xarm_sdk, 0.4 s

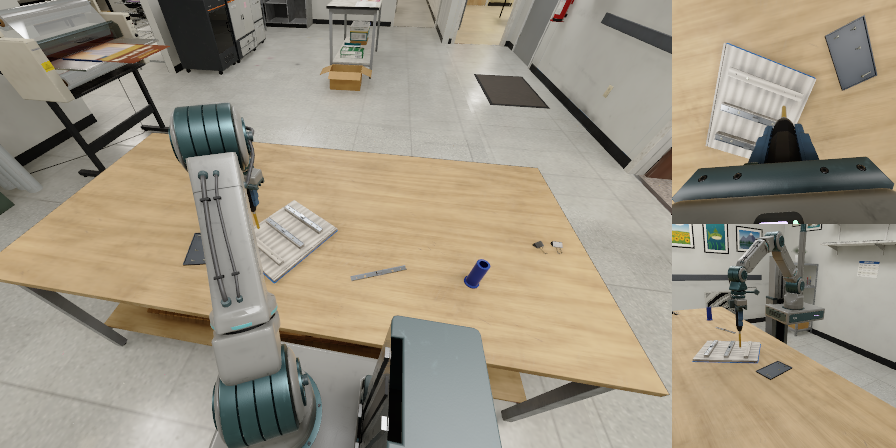R 330 -534 189, 0 1 -100, 99 -11 0, 29. Base. Head -80 47. Camera -62 71 785, 12 -67 -73, -98 -17 0
arm.set_servo_cartesian([330.5, -533.7, 189.4, -179.9, -0.6, 83.5])
arm.set_gripper_position(227)
base.move(0.0, 0.0, 0.0)
head.move(-80.0, 46.8)

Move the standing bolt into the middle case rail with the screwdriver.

arm.set_servo_cartesian([314.5, -597.9, 188.8, -179.9, -0.4, 83.5])
arm.set_gripper_position(151)
base.move(-0.1, 0.0, 0.0)
